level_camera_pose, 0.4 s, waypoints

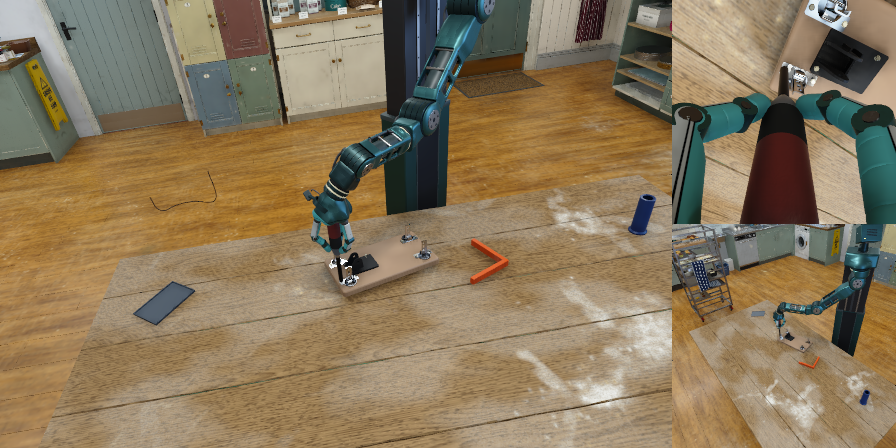R -78 716 949, -2 100 1, 97 2 25, 24, tips 0 -21 152, 17 10 151, -18 10 152. Base. Camera 870, -6 56 82, 99 11 0
R481679487498600501597502525024t500500500i500500500m500500500 B500500500

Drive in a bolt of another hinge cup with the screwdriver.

R481681487498600502597502525009t500521489i475483482m527484482
